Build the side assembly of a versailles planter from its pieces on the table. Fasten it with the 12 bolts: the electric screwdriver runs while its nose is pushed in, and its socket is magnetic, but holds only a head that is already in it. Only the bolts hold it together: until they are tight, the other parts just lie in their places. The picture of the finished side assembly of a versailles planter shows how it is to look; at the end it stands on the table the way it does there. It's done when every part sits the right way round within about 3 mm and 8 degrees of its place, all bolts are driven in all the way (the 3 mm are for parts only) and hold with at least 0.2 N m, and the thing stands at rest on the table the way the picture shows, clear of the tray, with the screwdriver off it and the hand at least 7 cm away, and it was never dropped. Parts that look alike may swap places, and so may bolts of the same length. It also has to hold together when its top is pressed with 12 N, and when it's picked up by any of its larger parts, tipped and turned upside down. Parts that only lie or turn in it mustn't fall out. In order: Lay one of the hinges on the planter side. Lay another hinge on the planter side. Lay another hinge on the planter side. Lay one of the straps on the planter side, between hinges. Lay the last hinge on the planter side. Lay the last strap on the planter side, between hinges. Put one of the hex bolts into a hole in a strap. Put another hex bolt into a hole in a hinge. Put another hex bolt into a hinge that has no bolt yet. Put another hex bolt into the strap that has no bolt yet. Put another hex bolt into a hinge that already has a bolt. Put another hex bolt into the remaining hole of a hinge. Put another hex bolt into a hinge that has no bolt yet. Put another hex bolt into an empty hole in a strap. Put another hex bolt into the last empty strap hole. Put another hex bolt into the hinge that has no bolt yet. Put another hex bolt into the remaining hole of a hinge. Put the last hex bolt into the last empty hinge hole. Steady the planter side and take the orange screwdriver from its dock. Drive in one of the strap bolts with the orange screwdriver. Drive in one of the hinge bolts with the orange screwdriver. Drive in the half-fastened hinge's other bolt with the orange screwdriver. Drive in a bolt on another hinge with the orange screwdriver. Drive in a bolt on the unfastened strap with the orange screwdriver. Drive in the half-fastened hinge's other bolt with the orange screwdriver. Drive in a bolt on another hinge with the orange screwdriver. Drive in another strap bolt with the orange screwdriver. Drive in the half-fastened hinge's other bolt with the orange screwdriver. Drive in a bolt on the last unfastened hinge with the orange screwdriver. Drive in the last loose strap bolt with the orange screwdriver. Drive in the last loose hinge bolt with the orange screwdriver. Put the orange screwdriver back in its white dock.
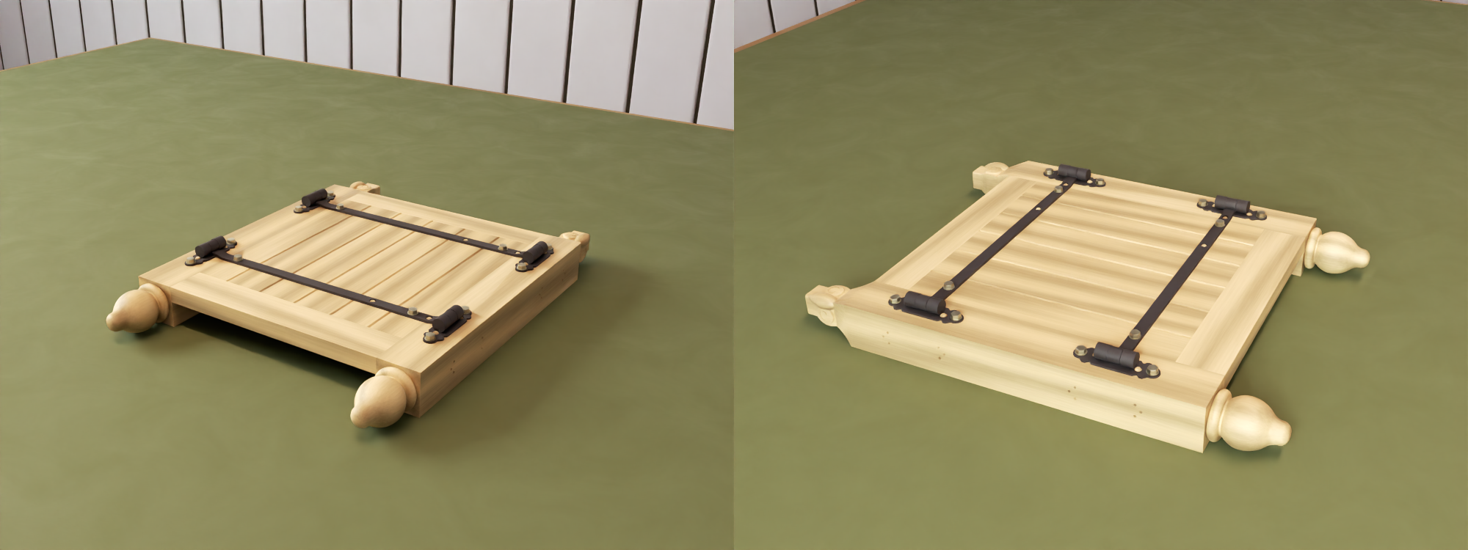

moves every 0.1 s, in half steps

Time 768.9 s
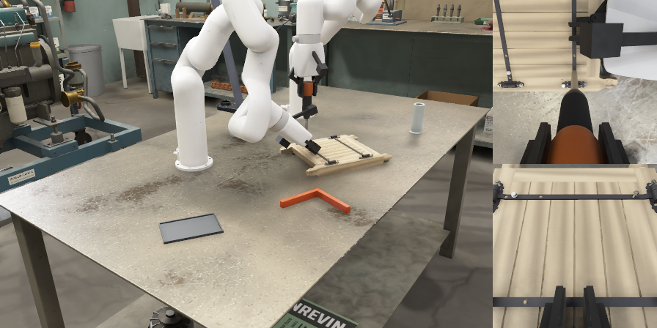C523 R554635599570566527536500407014e502524604 L550593617500600500406500465037e603526710

L502512502
hold
L500512502
hold
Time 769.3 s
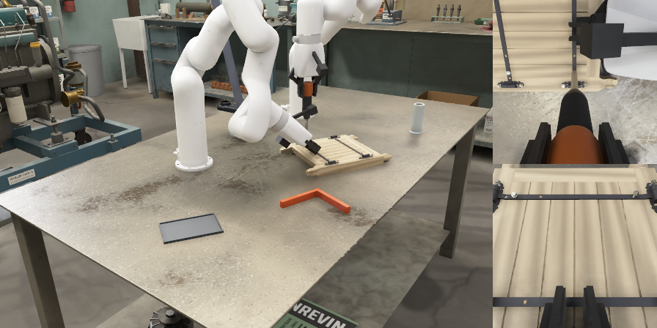C523 R554635599570566527536500407014e502524604 L550593617500600500407500465037e603526710

hold
hold
hold
hold
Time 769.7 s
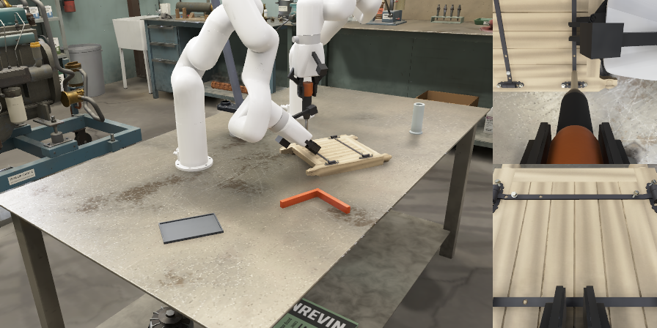C523 R554635599570566527536500407014e502524604 L550593617500600500407500465037e603526710

hold
hold
hold
hold
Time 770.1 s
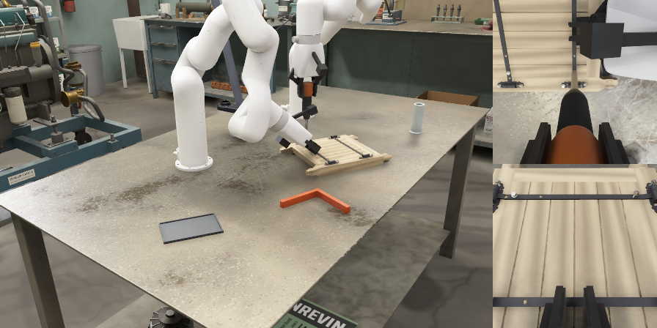C523 R554635599570566527536500407014e502524604 L550593617500600500407500465037e603526710

hold
L500512502
L500514500
L500516502
